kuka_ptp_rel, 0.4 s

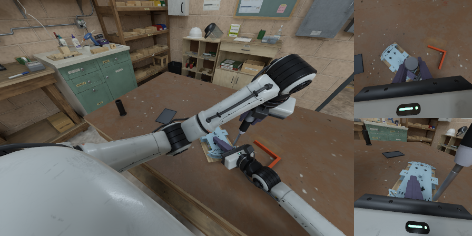R joints 43 26 -73 85 -138 11 7, 564 79 54, 54 77 -34, 82 -57 0, 0. L joints 60 -11 -37 82 10 -115 44, 581 -7 230, 47 4 -88, 7 -100 0, 34. Torso joints 343. Base. Head 33 43. Camera 139 45 557, 61 40 -68, 54 -84 0

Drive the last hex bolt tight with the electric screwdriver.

R: GRIP(0.7)
L: PTP_REL {A1 -1.11, A2 0.09, A3 -0.48, A4 0.55, A5 -0.43, A6 0.43, A7 0.29}
L: GRIP(24.3)
